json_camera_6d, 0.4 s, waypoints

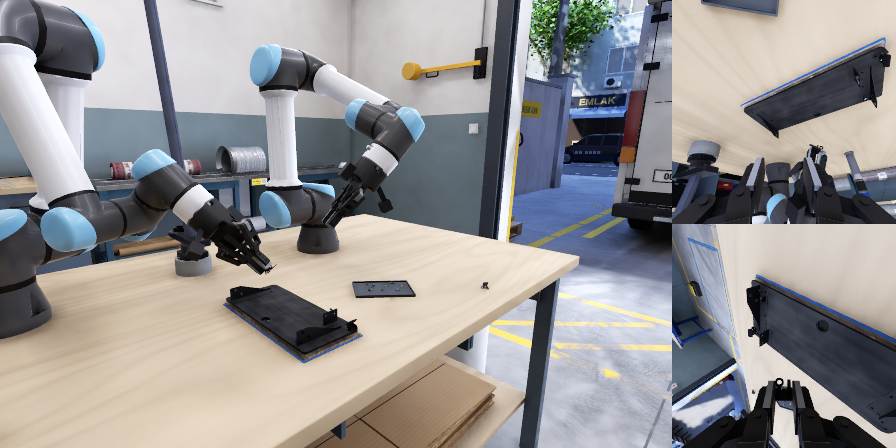R -162 76 786, 72 68 11, -59 53 62, 16. L -6 -15 878, -63 78 -1, 21 15 -97, 37. Camera 379, 0 -98 -22
{"right": {"position": [-0.162, 0.076, 0.786], "rotation": [-0.364, 0.510, -0.779, -0.586, 0.525, 0.617], "gripper": 0.016}, "left": {"position": [-0.006, -0.015, 0.878], "rotation": [0.750, 0.608, 0.259, 0.210, 0.153, -0.966], "gripper": 0.037}}

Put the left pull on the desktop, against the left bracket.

{"right": {"position": [-0.091, 0.043, 0.821], "rotation": [-0.264, 0.859, -0.439, -0.302, 0.359, 0.883], "gripper": 0.000}, "left": {"position": [0.033, -0.034, 0.873], "rotation": [0.687, 0.721, 0.091, 0.218, -0.085, -0.972], "gripper": 0.037}}
